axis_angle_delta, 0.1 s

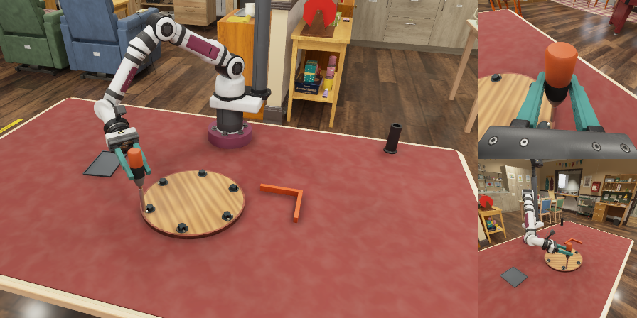R 521 -90 165, 62 69 -37, 74 -67 0, 34. Camera 1225 368 724, -81 -22 -54, -27 96 1

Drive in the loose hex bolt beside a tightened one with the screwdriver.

position: -0.2 0.0 0.0; gripper: 2.5
